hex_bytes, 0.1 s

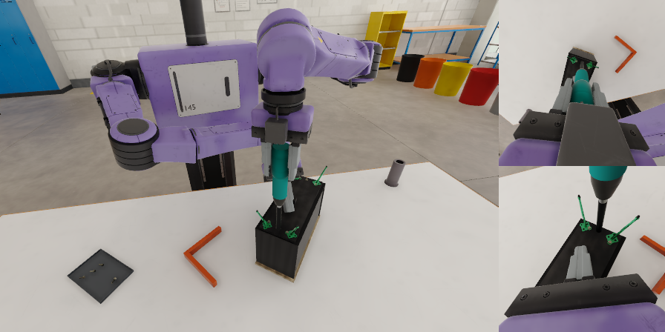R 83 407 411, 12 69 -71, -99 0 -16, 0. L 51 251 356, 1 100 -2, -93 1 37, 36. Base. Camera 1334, -2 56 83, 100 4 0

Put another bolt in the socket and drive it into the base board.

800800800800800800FFF800800800800800800FED800800800
